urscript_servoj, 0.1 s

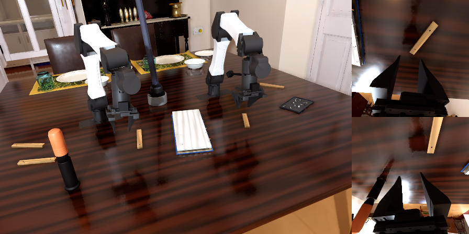R joints 13 12 95 64 101 14, 379 -246 102, 20 -15 -97, 5 99 -14, 47. L joints 9 22 85 68 89 2, 404 242 88, 8 -3 -100, 13 99 -2, 47. Camera 1188 -324 542, -84 29 -46, 36 93 -7
servoj([0.2320, 0.2058, 1.6641, 1.1114, 1.7587, 0.2511]) # right
rq_move(95) # right
servoj([0.1553, 0.3879, 1.4778, 1.1921, 1.5557, 0.0266]) # left
rq_move(95) # left

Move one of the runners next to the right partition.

servoj([0.3891, 0.0487, 1.9071, 0.9109, 1.8990, 0.4130]) # right
servoj([0.2403, 0.3817, 1.5304, 1.1135, 1.5599, 0.0340]) # left
